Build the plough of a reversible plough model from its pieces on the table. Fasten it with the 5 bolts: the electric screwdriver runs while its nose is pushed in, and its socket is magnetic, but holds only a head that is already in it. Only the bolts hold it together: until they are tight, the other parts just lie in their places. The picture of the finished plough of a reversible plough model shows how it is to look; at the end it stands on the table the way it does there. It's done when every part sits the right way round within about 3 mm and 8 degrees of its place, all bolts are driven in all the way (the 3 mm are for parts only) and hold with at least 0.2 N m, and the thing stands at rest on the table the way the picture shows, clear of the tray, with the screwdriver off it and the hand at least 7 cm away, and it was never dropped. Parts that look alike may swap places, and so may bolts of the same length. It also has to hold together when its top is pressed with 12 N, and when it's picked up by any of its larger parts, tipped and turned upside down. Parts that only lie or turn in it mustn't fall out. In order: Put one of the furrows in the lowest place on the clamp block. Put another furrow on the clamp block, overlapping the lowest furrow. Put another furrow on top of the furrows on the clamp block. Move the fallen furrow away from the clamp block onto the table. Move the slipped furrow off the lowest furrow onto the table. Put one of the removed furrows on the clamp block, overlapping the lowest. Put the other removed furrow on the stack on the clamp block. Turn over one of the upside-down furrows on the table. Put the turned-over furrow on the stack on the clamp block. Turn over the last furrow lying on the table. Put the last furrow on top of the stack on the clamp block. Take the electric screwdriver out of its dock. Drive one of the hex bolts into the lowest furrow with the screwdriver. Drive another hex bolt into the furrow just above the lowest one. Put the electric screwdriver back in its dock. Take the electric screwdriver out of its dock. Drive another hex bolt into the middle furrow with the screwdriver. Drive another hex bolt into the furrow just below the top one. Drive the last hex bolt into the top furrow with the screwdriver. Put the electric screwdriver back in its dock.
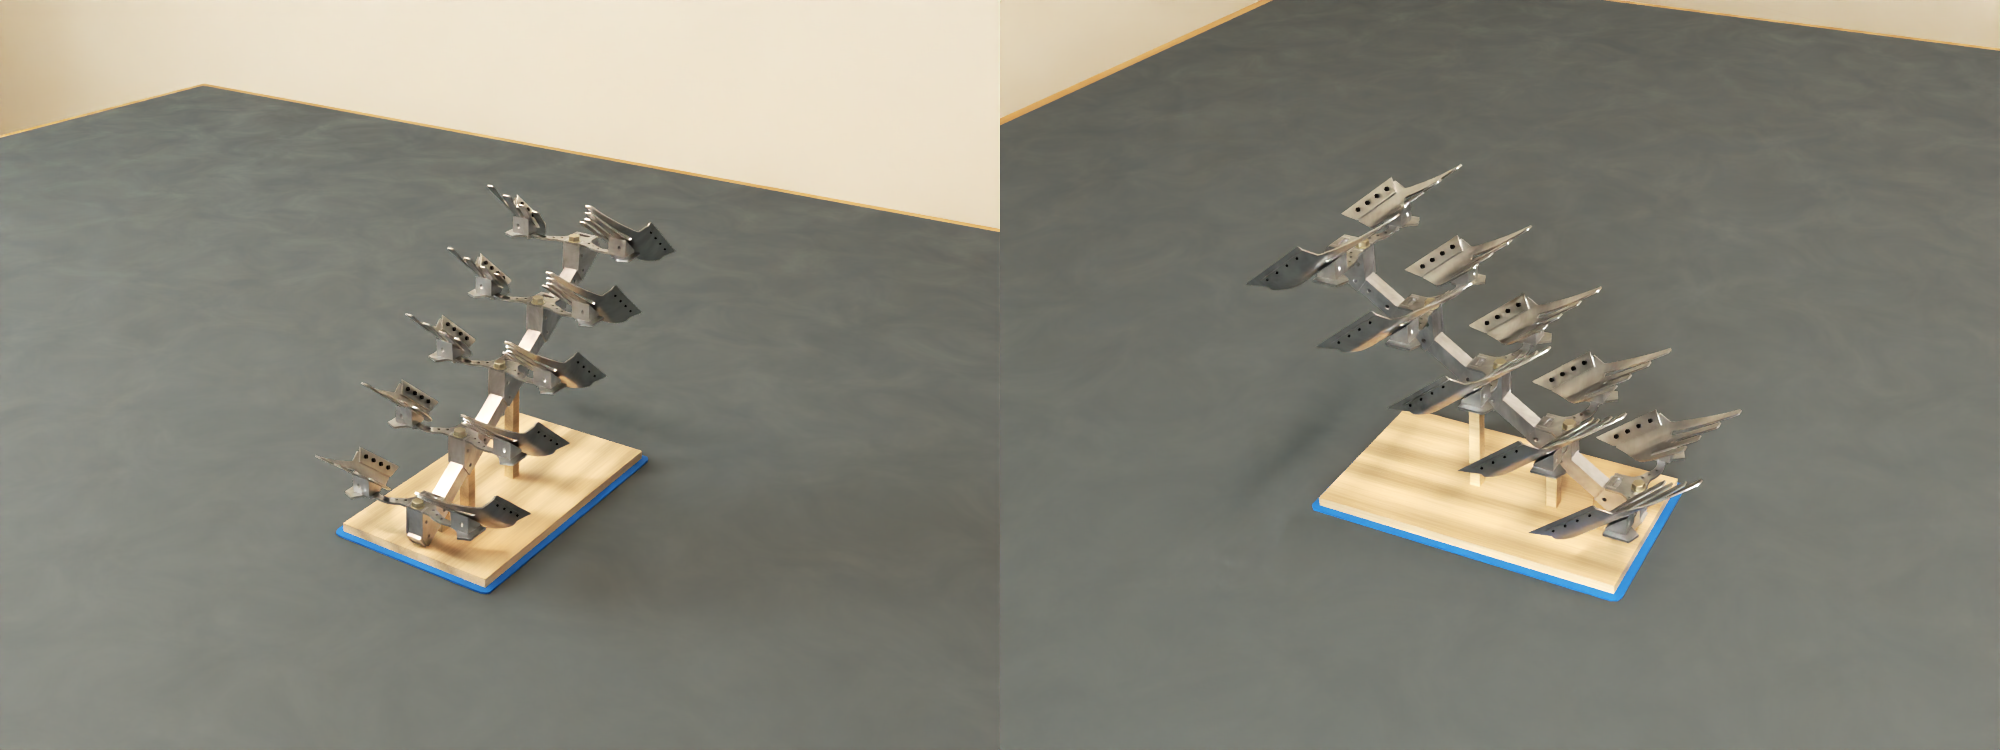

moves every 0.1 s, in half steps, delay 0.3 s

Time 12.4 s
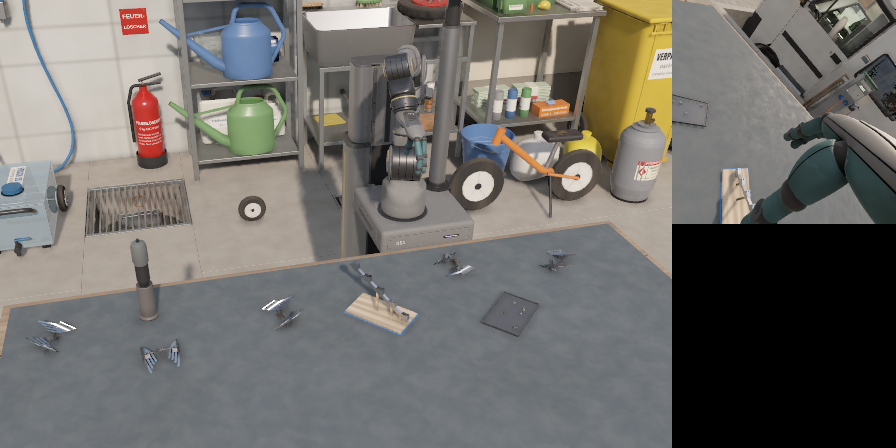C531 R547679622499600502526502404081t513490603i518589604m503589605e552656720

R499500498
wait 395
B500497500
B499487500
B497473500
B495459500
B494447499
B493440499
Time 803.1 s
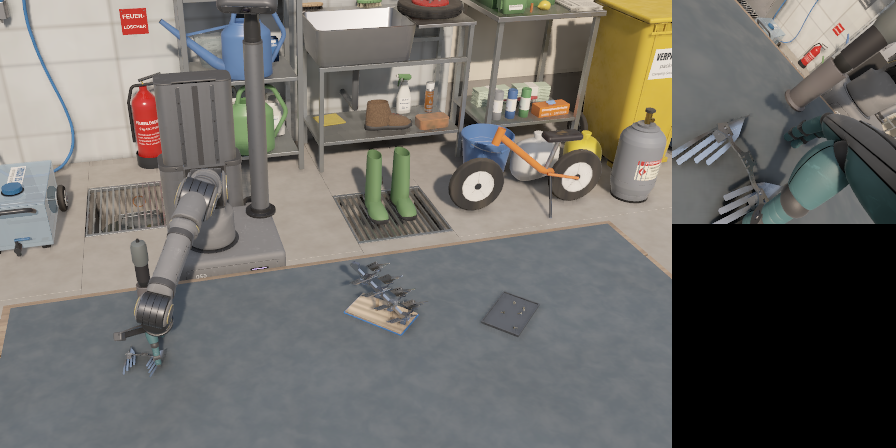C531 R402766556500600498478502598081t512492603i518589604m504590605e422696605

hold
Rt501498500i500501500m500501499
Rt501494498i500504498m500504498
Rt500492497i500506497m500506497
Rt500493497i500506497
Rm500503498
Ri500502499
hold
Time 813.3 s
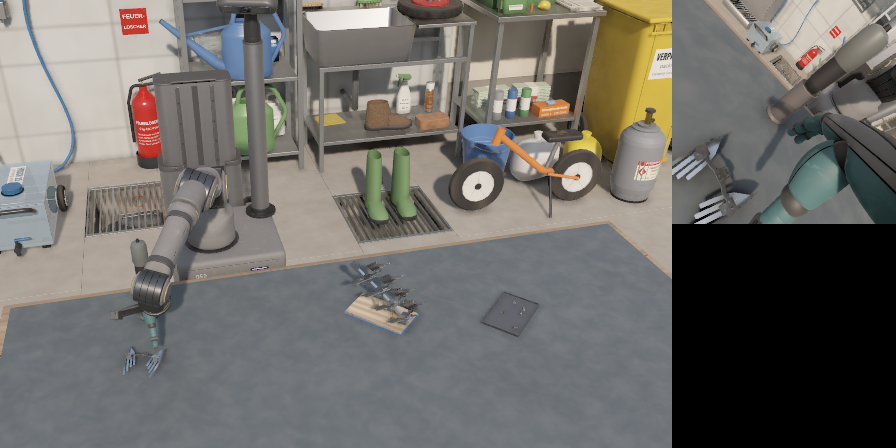C531 R403752556500600498478502598081t513482600i518596600m504596601e421691607

R493500496500456500500
R490498494500452500500
R490498494500450500500
R490498493500448500500
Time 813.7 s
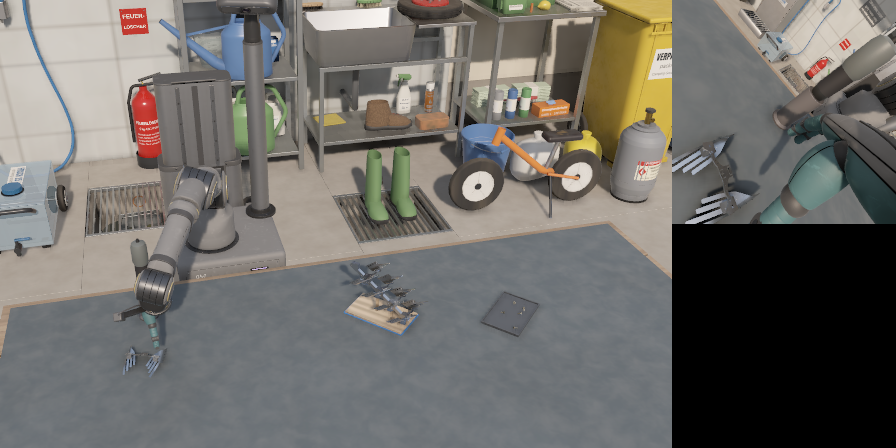C531 R402752555501600498467502594081t513482600i518596600m504596601e422690608

R490500493500448500500
R490500493501448502500
R490500494501448502500
R490498494500448500500
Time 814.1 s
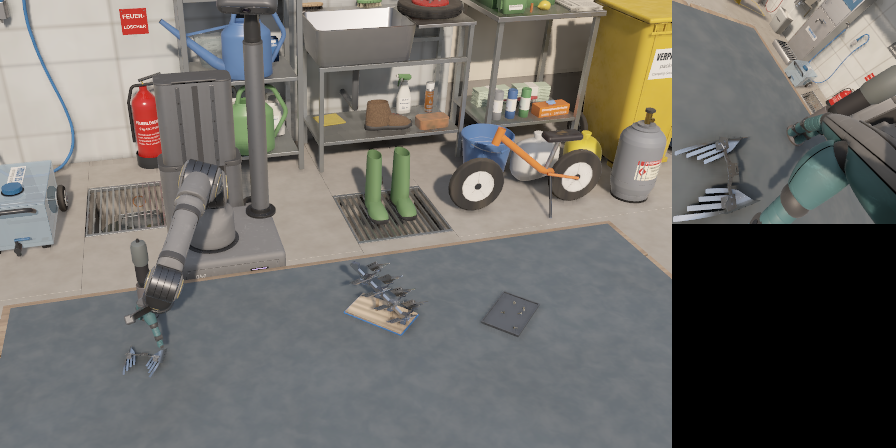C531 R400752555502600499443502582081t513482600i518596600m504596601e424686610

R490498494500448500500
R490498494500448500500
R488498493500448500500
R490500493500450500500
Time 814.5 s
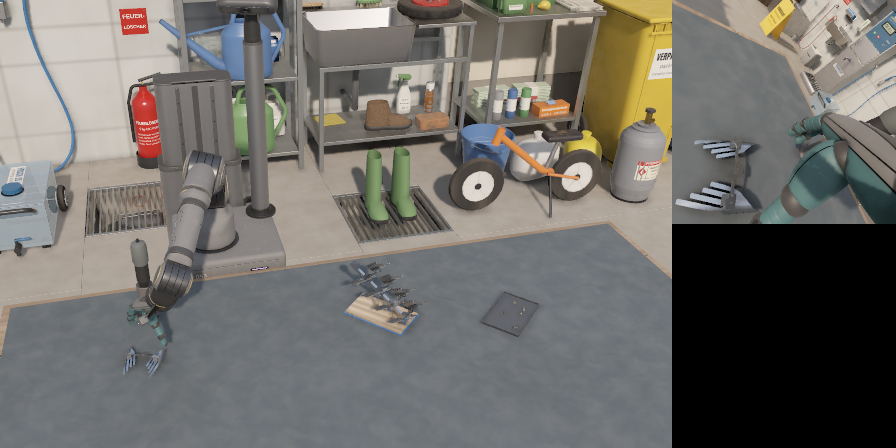C531 R399752553502600500422501563081t513482600i518596600m504596601e426682613

R490500494500450500500
R493500496498456501500
R493500498498462501500
R495500497500472500500
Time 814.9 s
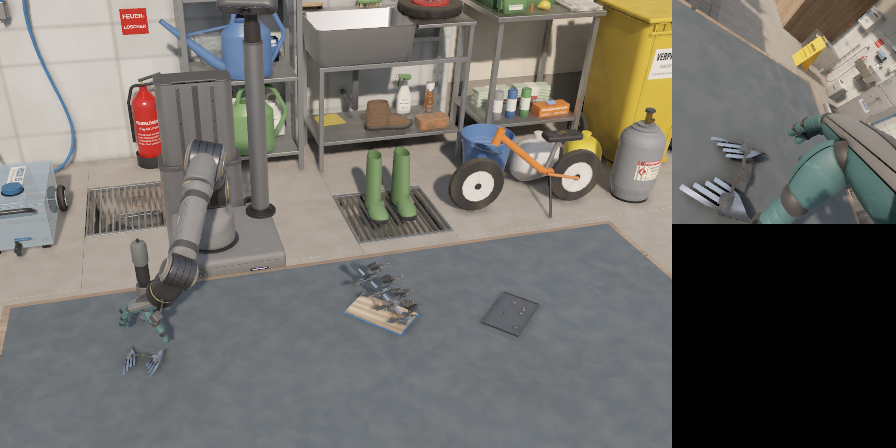C531 R397752552502600500408502538081t513482600i518596600m504596601e426677618

R495500497500482500500
R498500499500490500500
hold
hold
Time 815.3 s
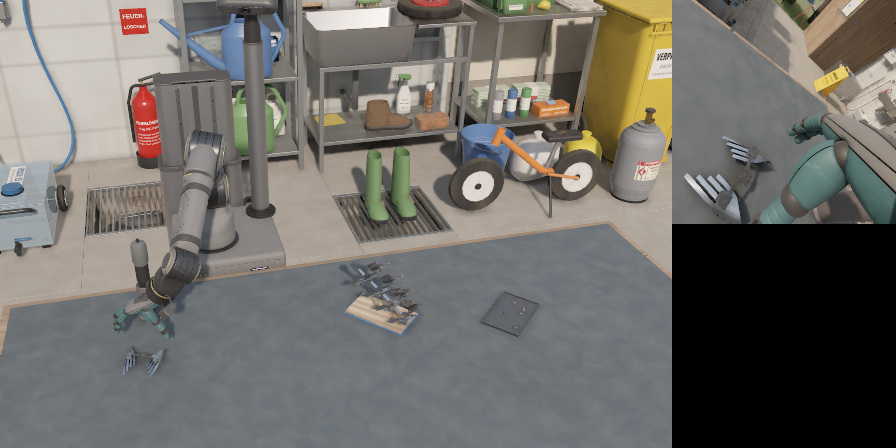C531 R396752552502600500401502517081t513482600i518596600m504596601e426673621

hold
hold
hold
hold
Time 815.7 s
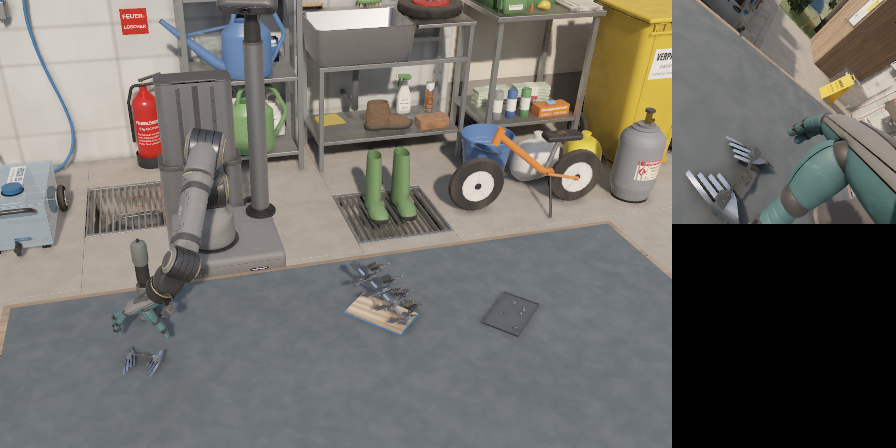C531 R395752552502600500401502512081t513482600i518596600m504596601e426672622

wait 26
R499500498
R498508499
R497516497
R495532497
R495542497
R495548497
R498546499
R499542498
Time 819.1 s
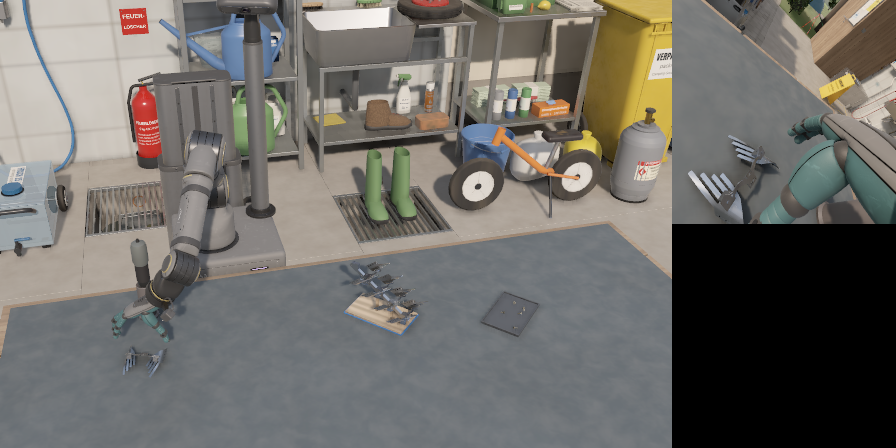C531 R395755551502600500401502512081t513482600i518596600m504596601e426673621

R500536500
R500528500
R500520500
R500512500
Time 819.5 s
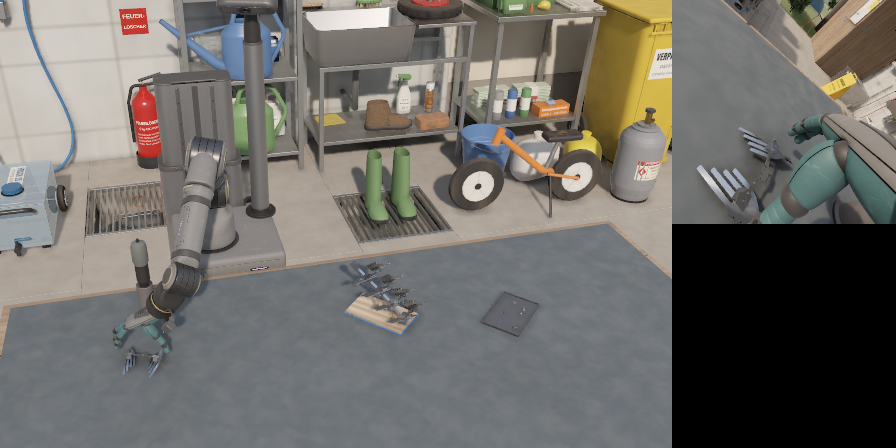C531 R395763551502600501401502512081t513482600i518596600m504596601e427676618

hold
hold
hold
hold
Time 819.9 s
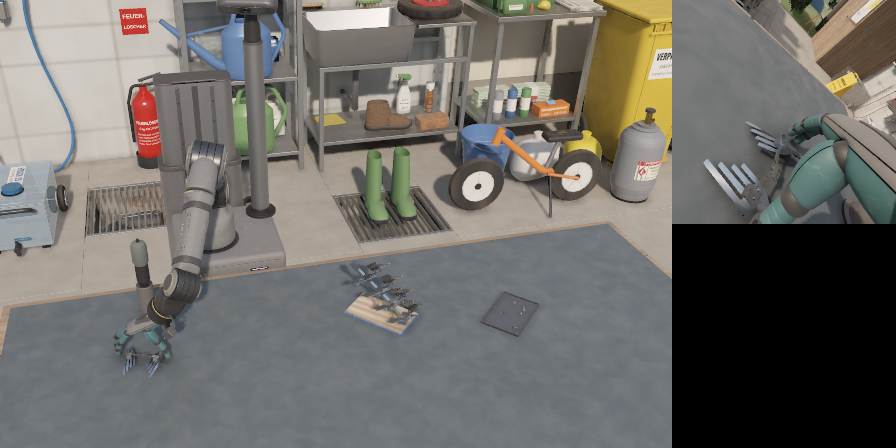C531 R395766551502600500401502512081t513482600i518596600m504596601e427677617

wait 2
Rt500506503i500494503m500496502
Rt500511505i500489505m500491504
Rt500506503i500494503m500489504
Rt500505502i500496502m500497502
Rt500504501i500498501m500497501
Ri500497501m500498500
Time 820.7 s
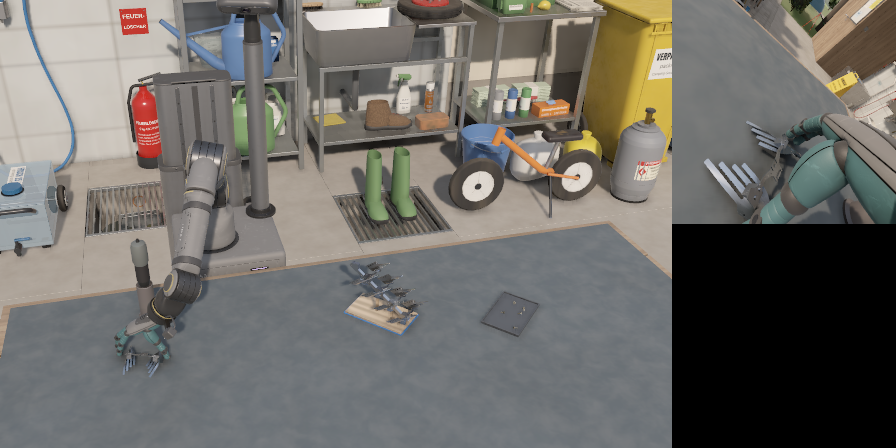C531 R395766551502600500401502512081t513487602i518591603m504593603e427678617

Rt501500500i500501500m500499500
Rt500501500i500498500m500499500
hold
Ri500498500m500499500
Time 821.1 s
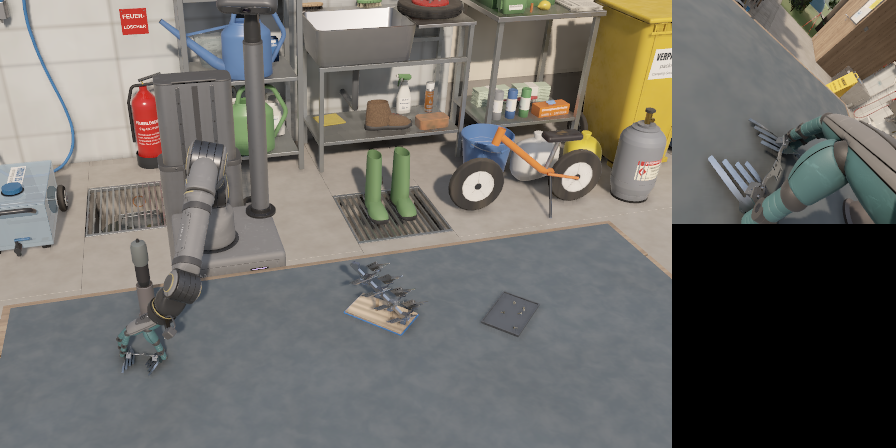C531 R395766551502600500401502512081t513493604i518587605m504587605e427678617

hold
Rt500502501
Rt500503501
hold
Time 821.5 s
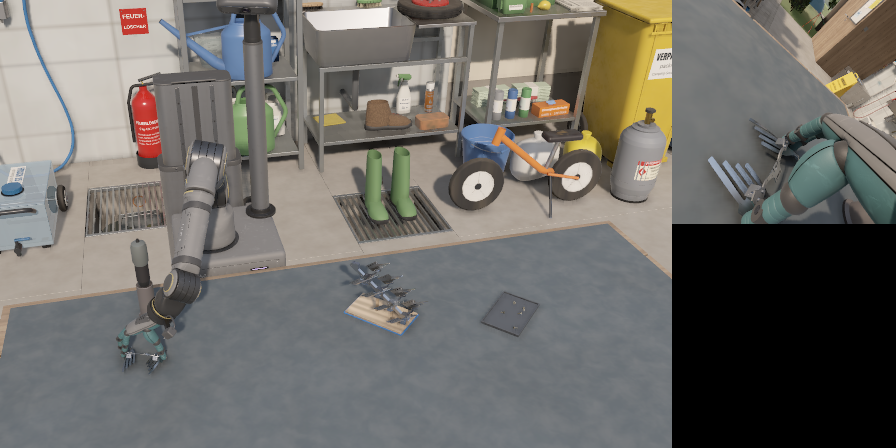C531 R395766551502600500401502512081t513492604i517584606m504586605e427677617

Rt500504501i501502499
Ri501502498
R500500500500502500500i501502498
R500500500500508500500i501503498
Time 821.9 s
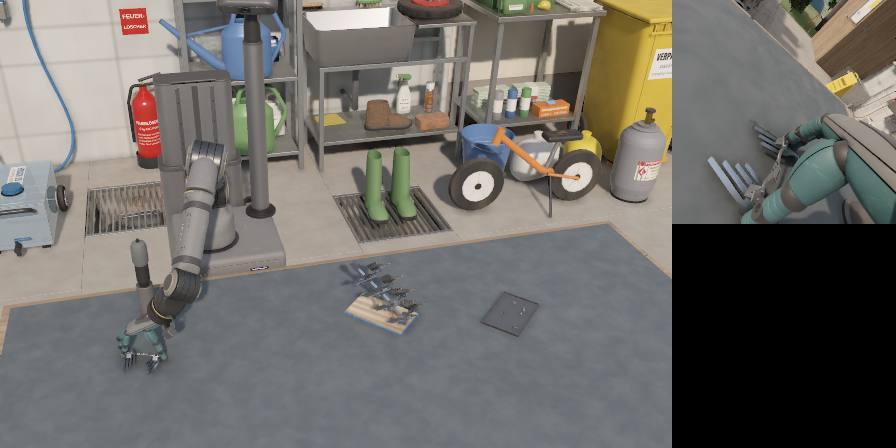C531 R395766551502600500401502512080t513492604i517584606m504585605e427677617

R500500500500516500500t499504501i500503497
R499500498500528500500i500503497
R498500499500538500500i500502498e492524477
R498500501500546500500t500501500i500498501
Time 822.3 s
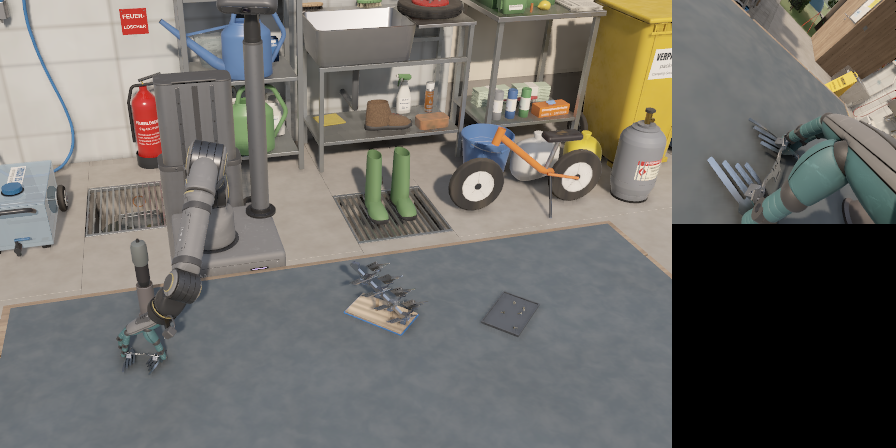C531 R395766551502600500401502513080t513493604i518585606m504585605e427678617

R500500500500548500500t501500500i500496502
R500500500500550500500
R500500500500550500500i500500501
R498500501500550500500t501500500i500498501
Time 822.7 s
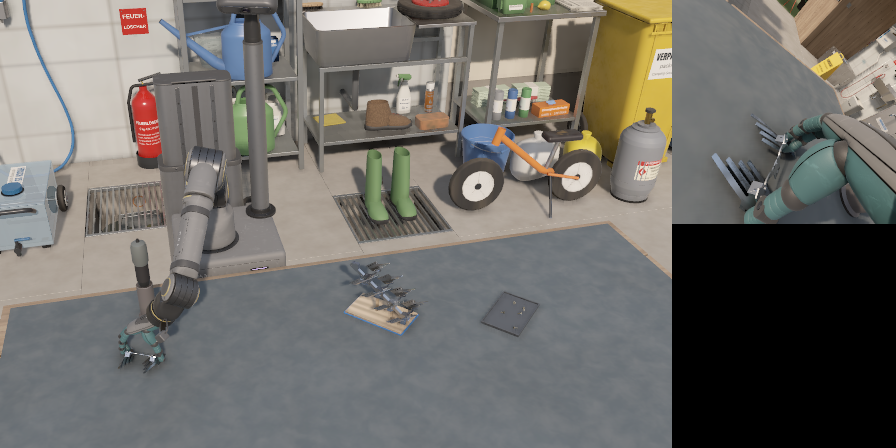C531 R395766551502600500405502531079t512495605i518587604m504586605e426681614

R498500501500550500500t501500500i499500500
R498500501500550500500
R499500502500550500500i500501500
R499500502500550500500
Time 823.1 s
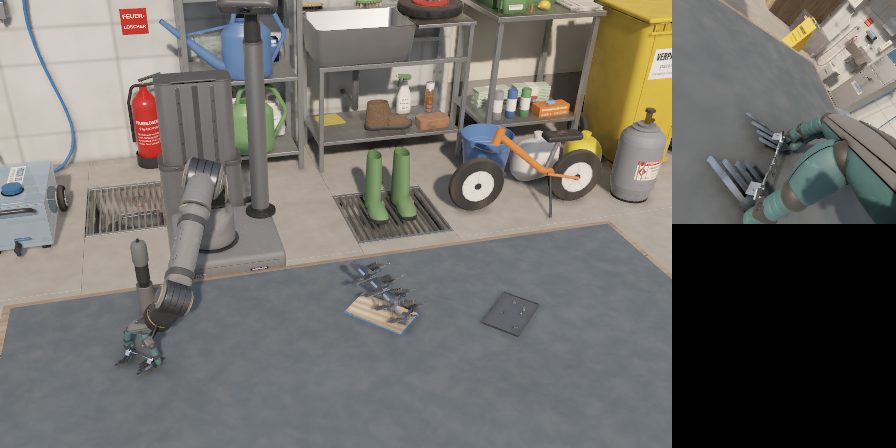C531 R395766551501600499417501555079t513494605i518585606m504586605e425686610

R498500501501550498500t500499500
R500500500501548498500t500500499
R500500500499544498500t500501500
R500500500500534500500t500501500
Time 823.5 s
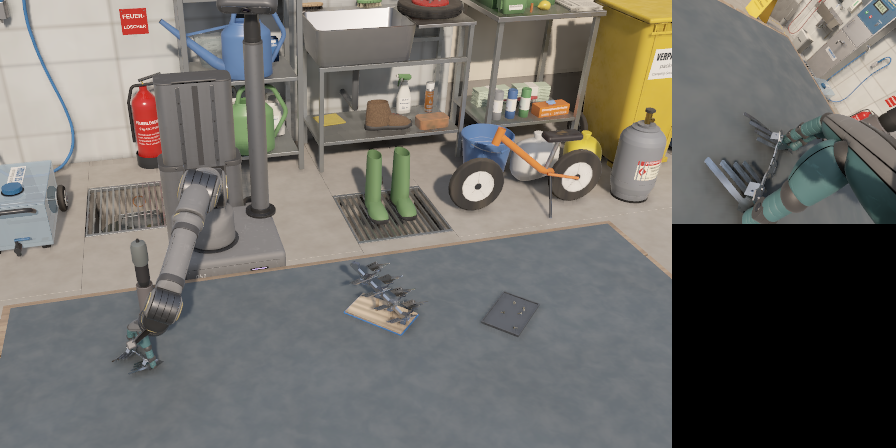C531 R395766551501600499435501576079t513494604i518585605m504586605e423692606

R500500500500524500500
hold
hold
hold
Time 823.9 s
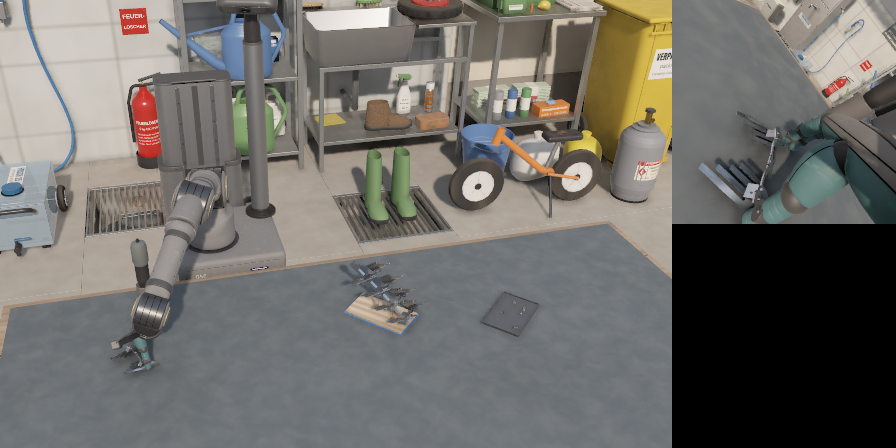C531 R395766551501600499456502590079t513494604i518585606m504585605e419698604

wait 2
Ri500500499
hold
Rt500495499i499506498m500505500
Rt500488495i499513494m500511497
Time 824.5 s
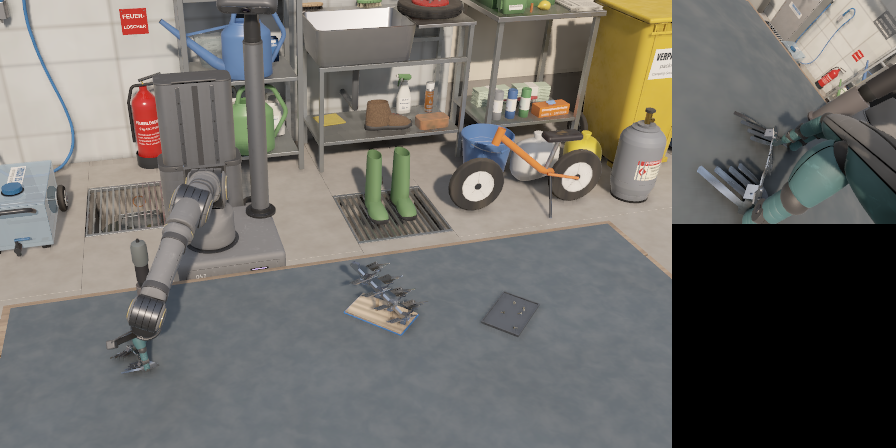C531 R395766551501600499461502592080t513493604i518585606m504585605e419699603

Ri500510495m500510496
Rt500494496i500504497
Rt500498499i501503498
hold
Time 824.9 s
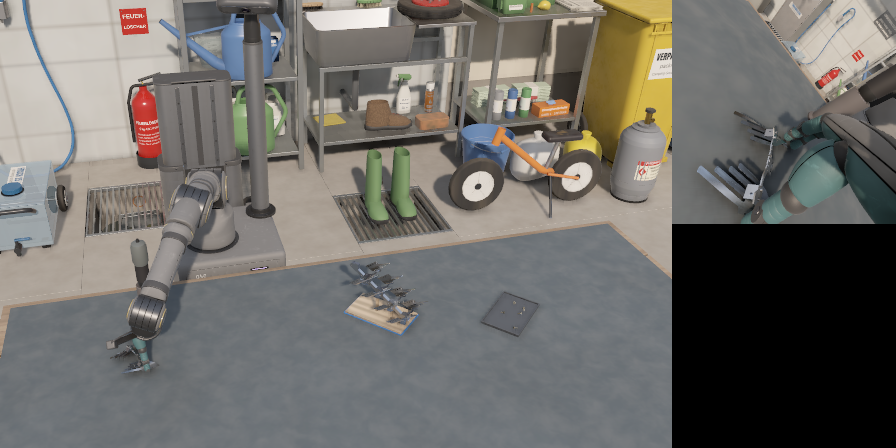C531 R395766551501600499461502592081t513488603i517592603m504590605e419699603

hold
hold
Ri500503498
Ri500503498
Ri500503498
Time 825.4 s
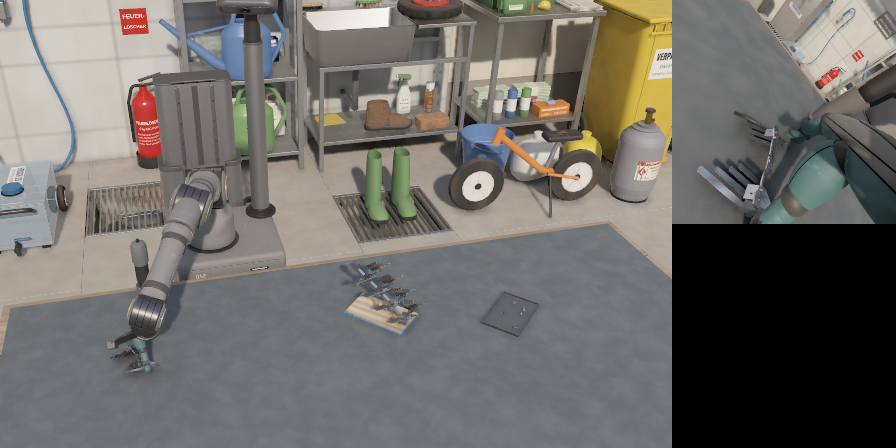C531 R395766551501600499461502592081t513482600i518594602m504596601e419699603

Ri500503498
Ri500503498
Ri500503498
R500494500i500503498
R498488501i500504498
R498474501
R498460501i500503498
R499448498i500502498
R499440498i500502498
R499442498i500503498
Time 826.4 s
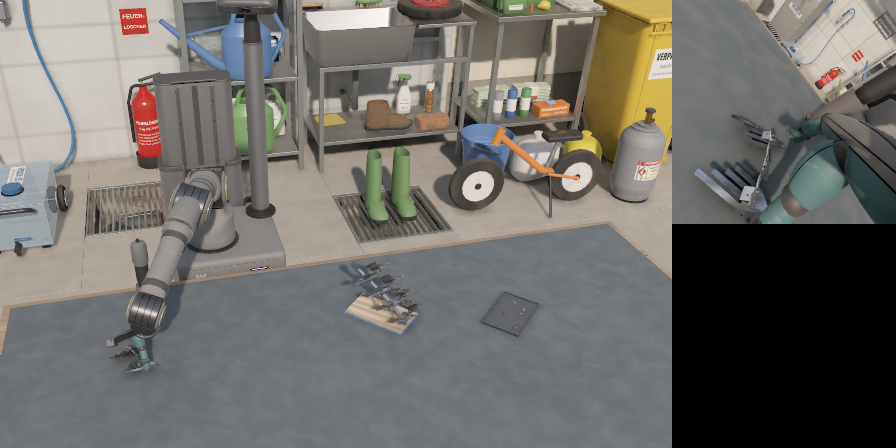C531 R395764551501600499461502592081t513482600i518595602m504596601e419699603

R500454500
R500470500
hold
R500492500
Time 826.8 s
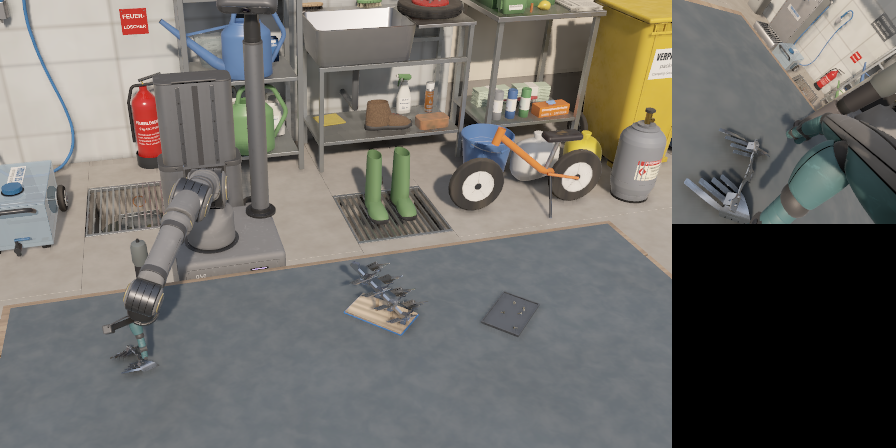C531 R395755551501600499461502592081t513482600i517594602m504596601e418696604

hold
hold
hold
hold
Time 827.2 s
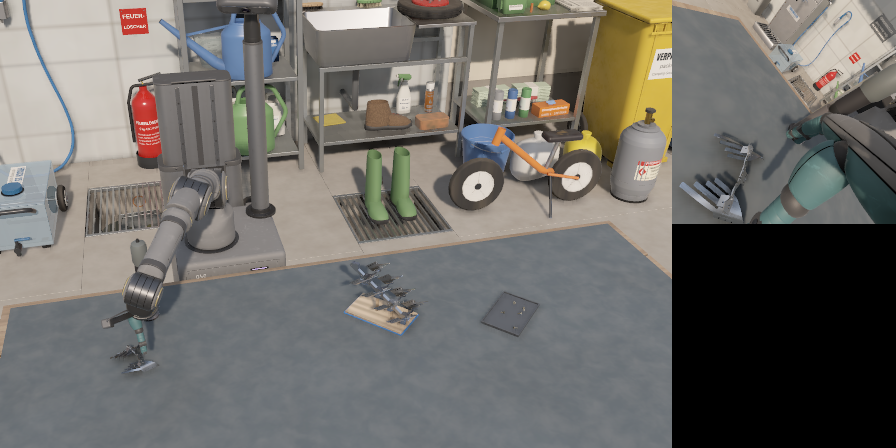C531 R395752551501600499461502592081t513482600i517594602m504596601e418695605

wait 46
Rt500501500i500502498
Rt500503502i500499501m500498502
Rt500505503i501497501m500495503
Rt500506503i501496502m500494504
Rm500495502
hold
hold
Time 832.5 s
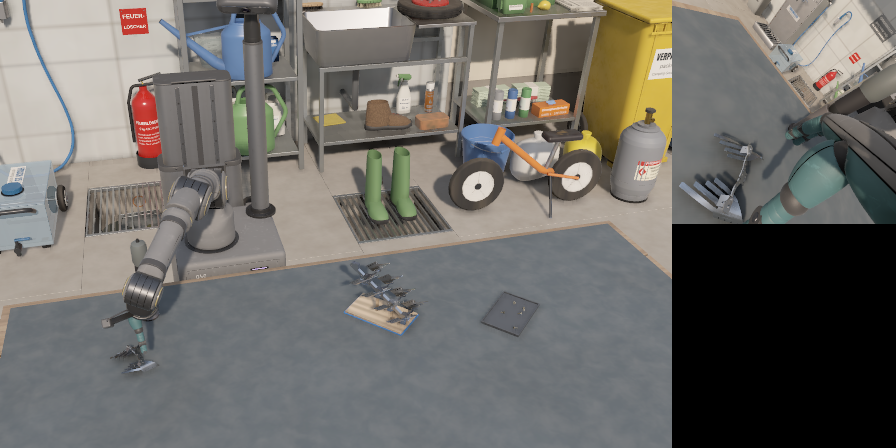C531 R395752551501600499461502592081t513486602i518591603m504593604e418695605

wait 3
R498498499498498499500
R495496497496494495500
R492494492492488488500
R486492487489482482500
R483490482483476478500
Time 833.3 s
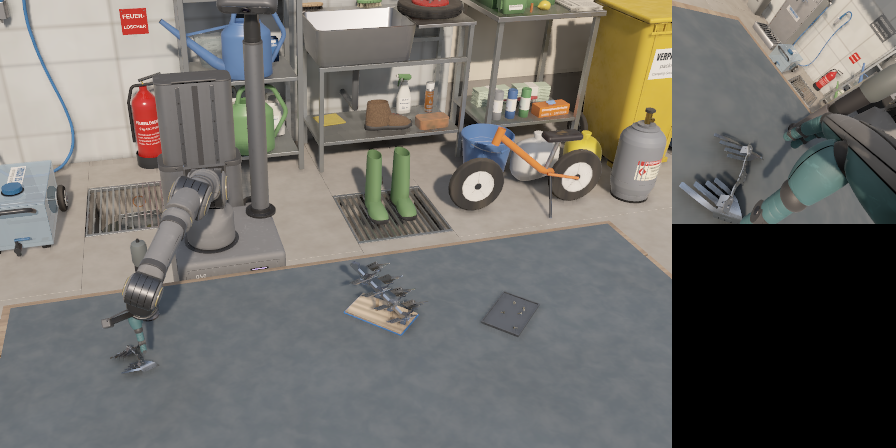C531 R395752551501600499461502592081t513489603i518589604m504590605e418695605

R480486479481470476500
R477482477478466475500
R477478477477464477500
R475476478475464478500
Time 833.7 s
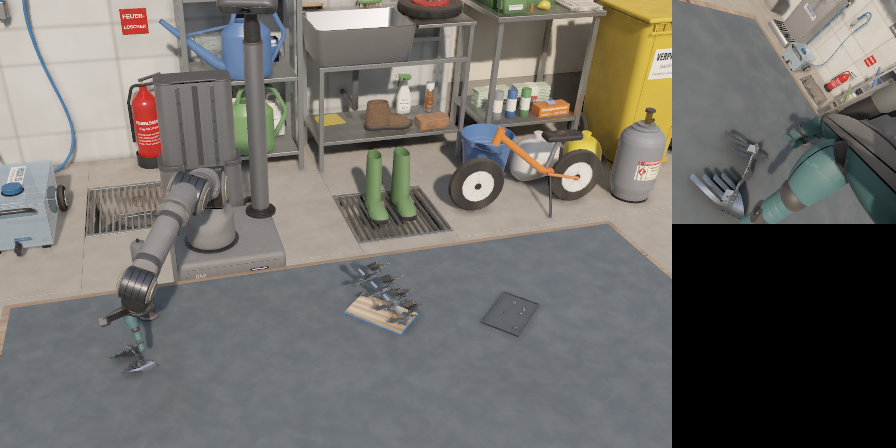C531 R394751549509599494454510588081t513489603i518589604m504590605e417692606

R478474479474464480500
R478472479474464482500
R478470479475462484500
R480468479474462489500
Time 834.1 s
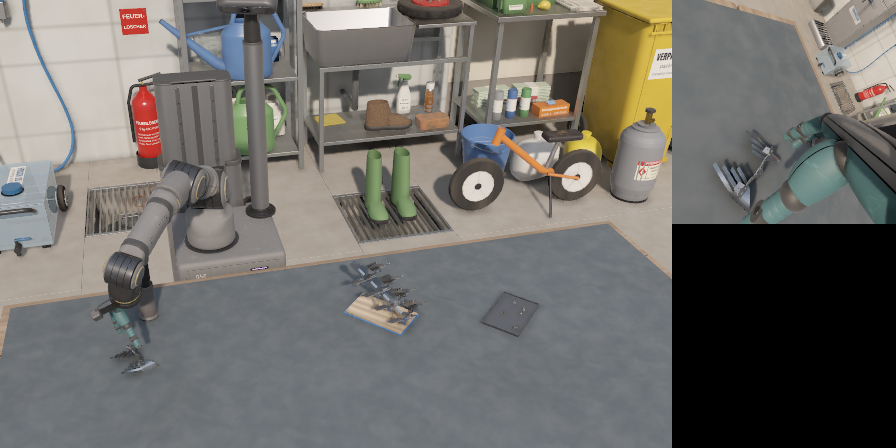C531 R391748545524596485440527576081t513489603i518589604m504590605e414686609

R480466481475460490500
R481464483473462493500
R481464483474462495500
R483462484472462497500
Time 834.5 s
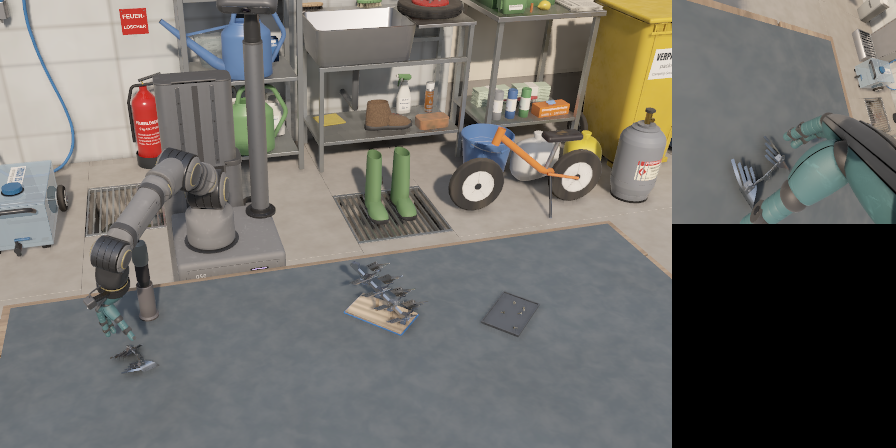C531 R388744542537591479430542558081t513489603i518589604m504590605e411681613

R483460484473460499500
R481458484474460503500
R481456484474460505500
R482454488473462507500
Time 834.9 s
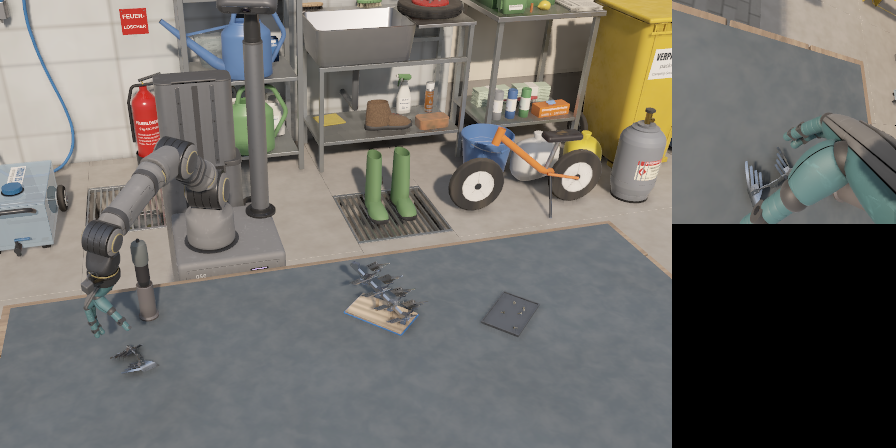C531 R385738538545586475422551535081t513489603i518589604m504590605e409675618

R483454492474462509500
R484452494472462512500
R484450496473464516500
R483448498474464518500
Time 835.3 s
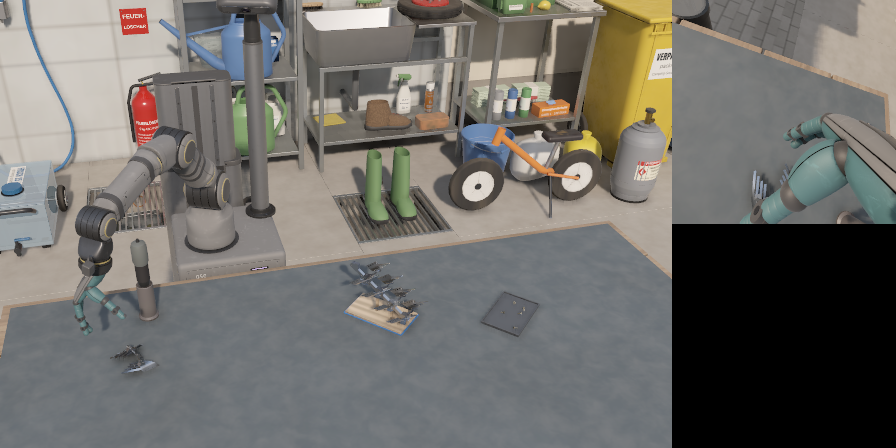C531 R382731536549583473416553509081t513489603i518589604m504590605e407671623

R484446500476466519500
R483442498478468519500
R483434498480472518500
R485422498483478515500
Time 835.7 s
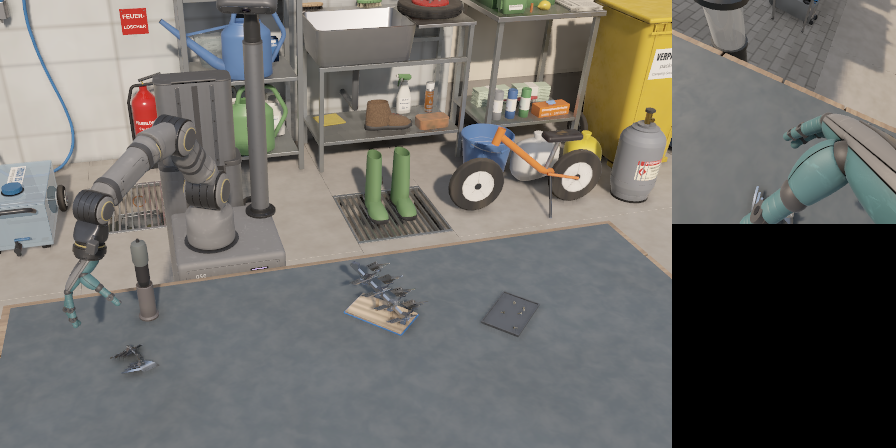C531 R380724535549582471413546484081t513489603i518589604m504590605e407667630

R489412499489484511500
R496406499493490506500
R498410499497494503500
R500428500
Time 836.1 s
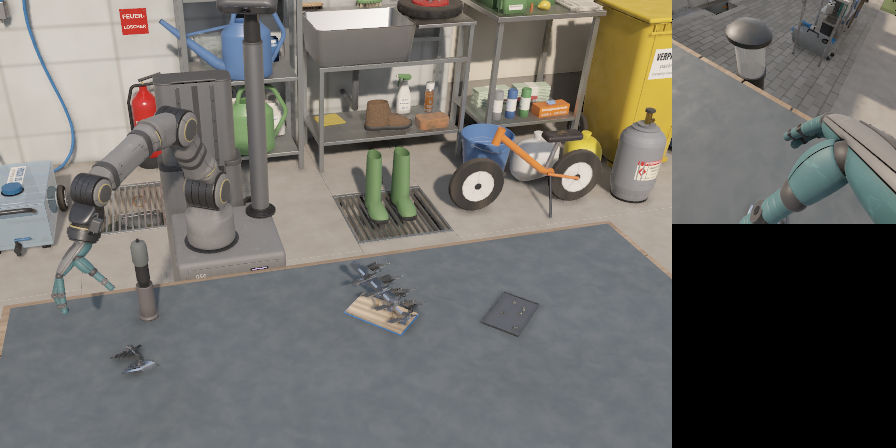C531 R377714535545584469413534465081t513489603i518589604m504590605e407664635

R500448500
R500470500
hold
hold
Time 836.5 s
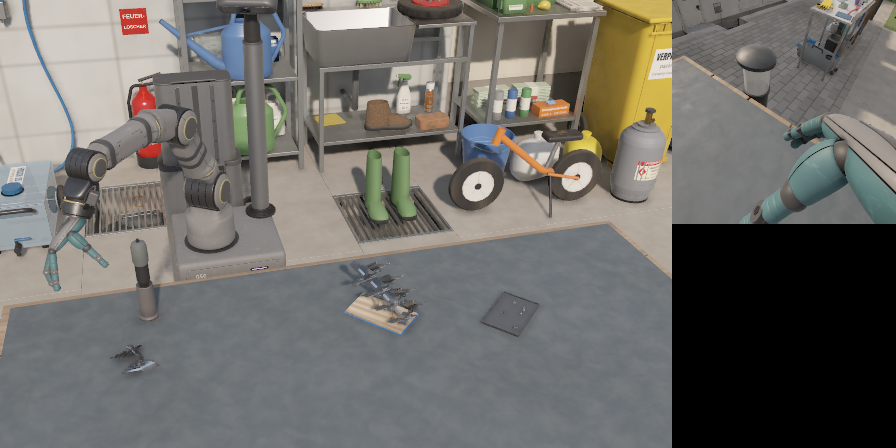C531 R376700535544584469414531460081t513489603i518589604m504590605e406663635

hold
hold
hold
hold
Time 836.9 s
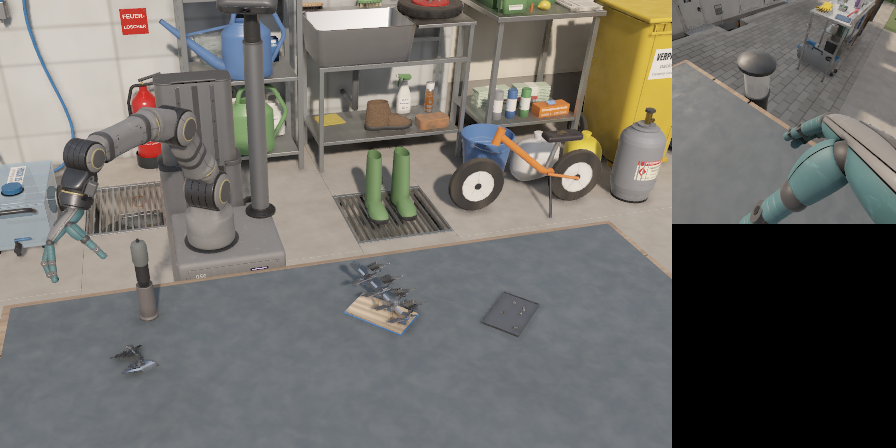C531 R376696535544584469414531460081t513489603i518589604m504590605e406664635

B500499500
B500492500
B500482500
B500469500
B500458500
B500449500
B500441500
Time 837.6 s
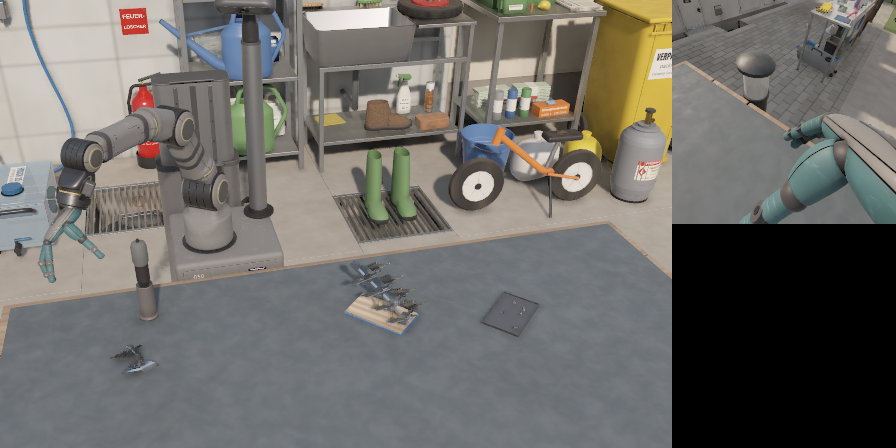C531 R374696534544584469414530460081t513489603i518589604m504590605e403664634

B500435500
B500431500
B500430500
B500431500
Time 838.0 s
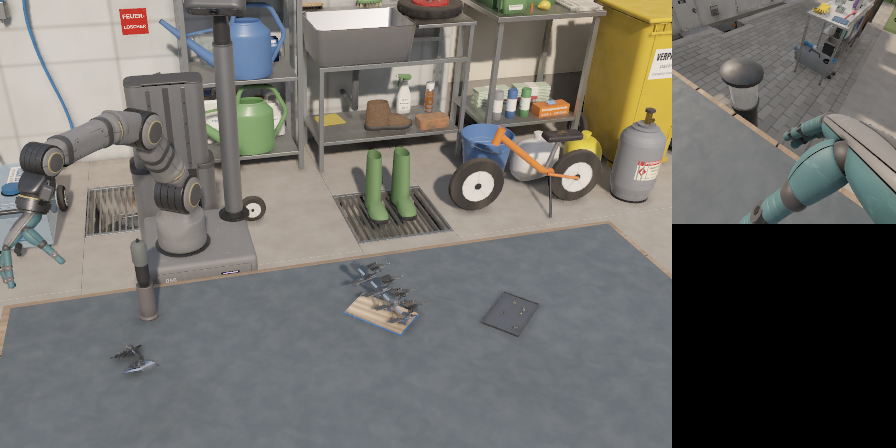C531 R354696529544584469414531460081t513489603i518589604m504590605e384664629

B500434501
B500439501
B500446500
B500455500
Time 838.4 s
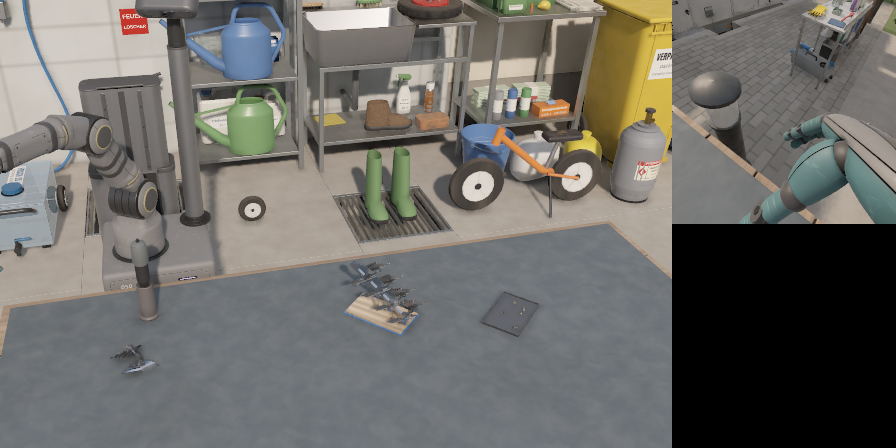C531 R326696521544584469414531460081t513489603i518589604m504590605e357664621

B500466500
B500478500
B500490500
hold
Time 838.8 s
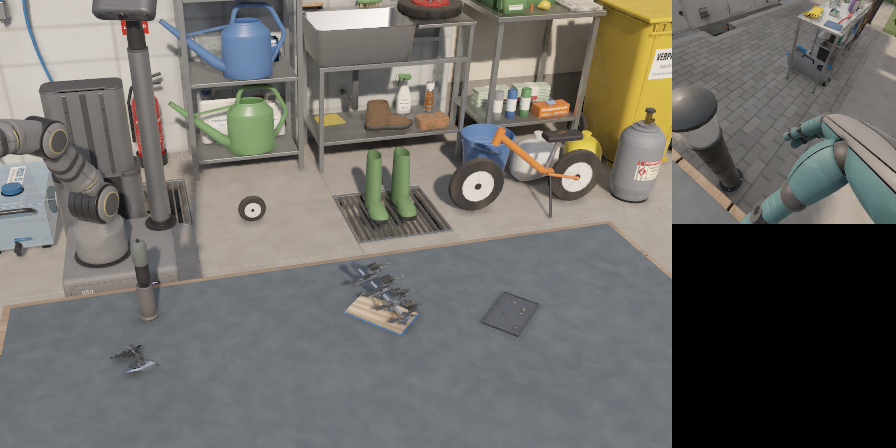C531 R304696515545584469414531460081t513489603i518589604m504590605e335664616

hold
hold
hold
hold
